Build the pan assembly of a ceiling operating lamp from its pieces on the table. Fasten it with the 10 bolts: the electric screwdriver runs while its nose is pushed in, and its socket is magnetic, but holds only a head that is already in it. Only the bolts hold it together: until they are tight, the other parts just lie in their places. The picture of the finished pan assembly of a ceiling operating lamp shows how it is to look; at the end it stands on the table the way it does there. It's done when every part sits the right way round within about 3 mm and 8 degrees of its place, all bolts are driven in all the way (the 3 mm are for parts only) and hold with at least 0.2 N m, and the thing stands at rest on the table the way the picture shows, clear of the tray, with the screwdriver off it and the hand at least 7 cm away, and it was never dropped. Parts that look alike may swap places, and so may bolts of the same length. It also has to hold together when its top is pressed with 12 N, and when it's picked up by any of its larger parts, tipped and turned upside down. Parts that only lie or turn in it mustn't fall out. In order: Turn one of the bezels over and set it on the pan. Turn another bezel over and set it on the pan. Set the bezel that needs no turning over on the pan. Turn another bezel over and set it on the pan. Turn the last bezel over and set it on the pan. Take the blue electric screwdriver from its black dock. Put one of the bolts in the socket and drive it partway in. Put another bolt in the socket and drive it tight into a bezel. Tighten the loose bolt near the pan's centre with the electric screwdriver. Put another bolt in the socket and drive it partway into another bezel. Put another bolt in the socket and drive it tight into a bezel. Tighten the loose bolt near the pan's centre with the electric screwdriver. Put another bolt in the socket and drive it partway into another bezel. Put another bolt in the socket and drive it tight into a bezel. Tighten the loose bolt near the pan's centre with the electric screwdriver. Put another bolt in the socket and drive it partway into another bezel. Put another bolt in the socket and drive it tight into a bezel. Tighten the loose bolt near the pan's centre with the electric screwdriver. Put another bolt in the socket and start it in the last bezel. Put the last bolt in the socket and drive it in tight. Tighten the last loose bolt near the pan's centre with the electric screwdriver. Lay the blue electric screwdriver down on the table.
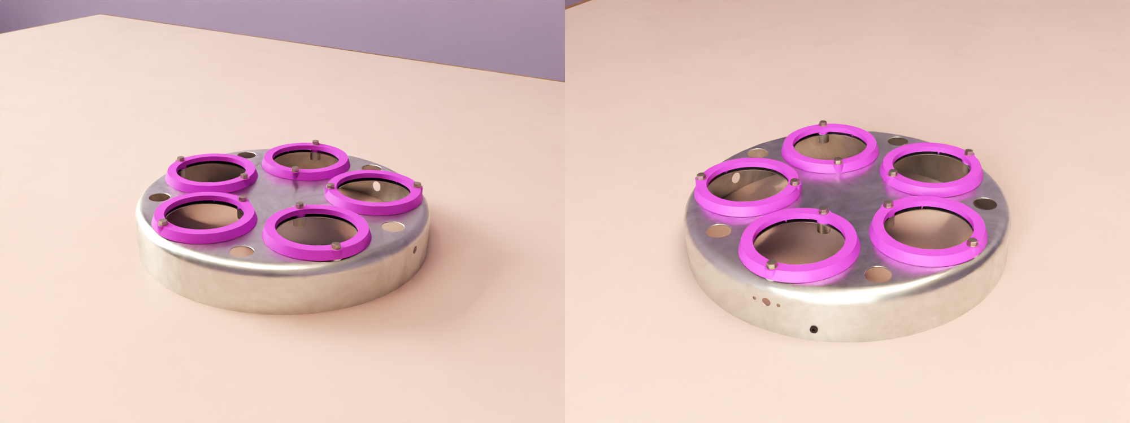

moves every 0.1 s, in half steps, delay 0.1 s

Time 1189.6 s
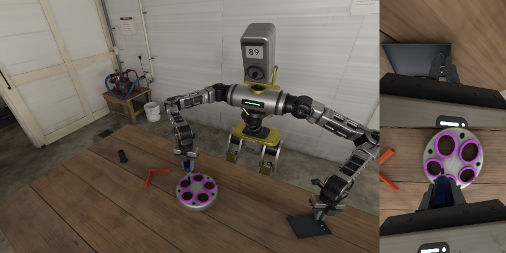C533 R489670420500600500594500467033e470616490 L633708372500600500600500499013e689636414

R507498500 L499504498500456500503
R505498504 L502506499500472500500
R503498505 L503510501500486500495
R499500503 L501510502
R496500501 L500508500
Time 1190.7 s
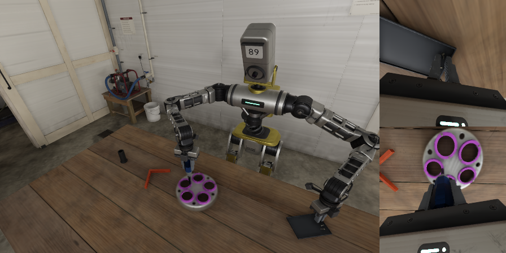C533 R489671421500600500594500467033e470616490 L633711371501600500596500528011e688639415

L500508500
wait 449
R500500500 L500500500
R501502502 L501482502
R502502503 L501470502500512500500
R502502503 L500470500500532500500
L498482501500554500505
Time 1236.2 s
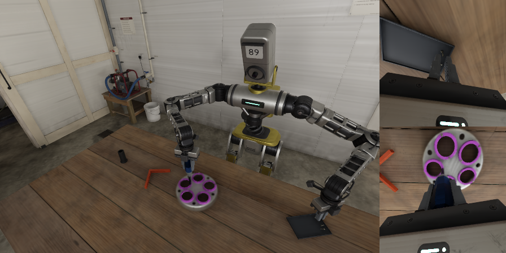C533 R490671421500600500594500467033e470617490 L633706372501600500598500518011e689635414

R499502498 L497492502500570500500
L498498504500578500500
R500502500 L498500504501582502500
L498500504501584502500
L498500504500584500500
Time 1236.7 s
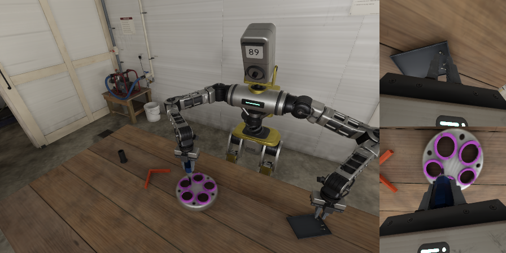C533 R490672421500600500594500467033e470617490 L633705372500600500586500449016e690631413

L498500504500584500505
L498500501500584500500
L498500501500578500500
L497500502500568500500
L497500502500554500500
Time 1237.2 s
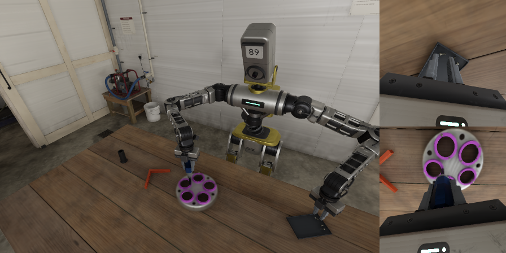C533 R490672421500600500594500467033e470617490 L632705373500600500531500405021e690630412

L498500501500536500500
L500500500500520500503
L500500500500508500500
L500500500500502500497
hold
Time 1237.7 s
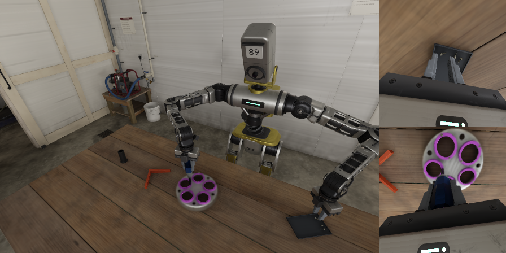C533 R490672421500600500594500467033e470617490 L632705373500600500512500401020e690629412

hold
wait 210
L500504500
L501516502
L501528502500502500500
L501526502
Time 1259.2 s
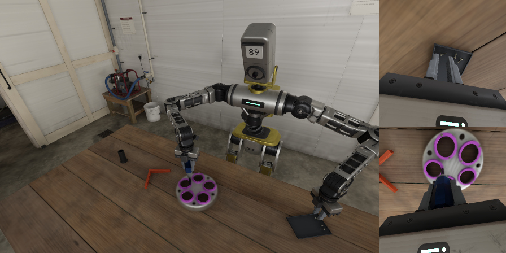C533 R490672421500600500594500467033e470617490 L632707373500600500513500401019e689631412

L500516500
L500508500
L499506498
L499504498
L500504500
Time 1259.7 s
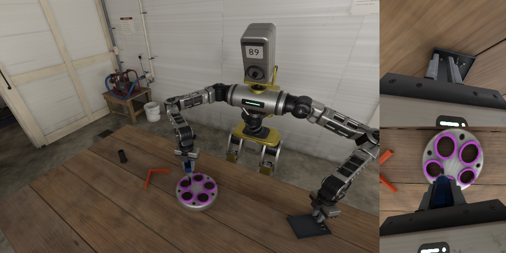C533 R490672421500600500594500467033e470617490 L632711373500600500512500401019e689634412

L500504500
L500504500
hold
L500502500
hold
hold
